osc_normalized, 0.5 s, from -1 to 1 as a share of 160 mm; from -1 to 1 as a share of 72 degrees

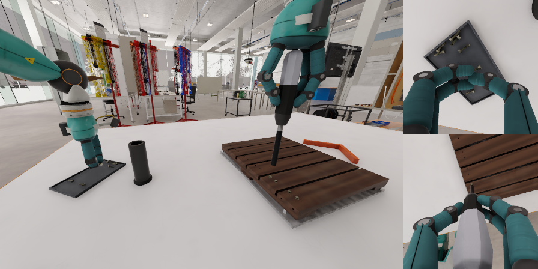R 455 -190 223, 1 0 -100, 0 -100 0, 19, tips 0 -18 144, 12 18 146, -12 18 146. L 555 274 31, 0 0 -100, -86 -51 0, 0, tips 0 5 129, 12 -4 130, -12 -2 129. Base. Head -4 20. Camera 196 -7 248, 94 -7 -34, -8 -100 0

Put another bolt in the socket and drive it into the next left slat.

[0.000, 0.000, 0.000, 0.000, 0.000, 0.000, 0.94, 0.000, 0.000, 0.000, 0.000, 0.000, 0.000, 0.000, 0.000, 0.000, -0.053, -0.093, 0.159, 0.000, 0.000, 0.000, 1.00, 0.000, 0.000, 0.000, 0.000, 0.000, 0.000, 0.000, 0.000, 0.000, 0.000, 0.000, 0.000, 0.000, 0.000]
